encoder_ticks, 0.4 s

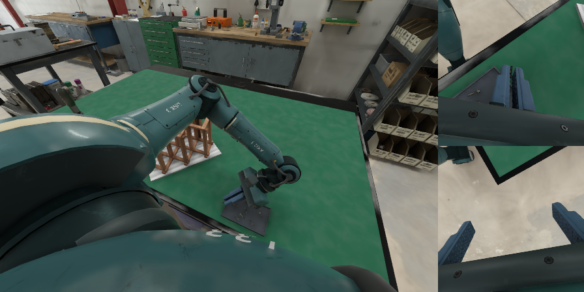R joints 116 65 -105 115 -77 93 -41, 398 -290 270, 0 0 -100, 100 0 0, 110. L joints 83 23 -119 95 -74 101 -143, 297 191 57, -56 50 -66, 61 79 8, 6. Torso joints 381. Base. Head 41 45. Camera 91 53 551, 54 46 -71, 65 -76 0
3365,2788,856,3354,1173,3111,1577,110,2996,2307,689,3134,1209,3195,419,6,381,0,0,2048,2513,2559

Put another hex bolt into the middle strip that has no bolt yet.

3365,2787,856,3355,1171,3112,1580,110,3124,2433,663,3239,1203,3223,658,0,381,0,0,2048,2512,2559
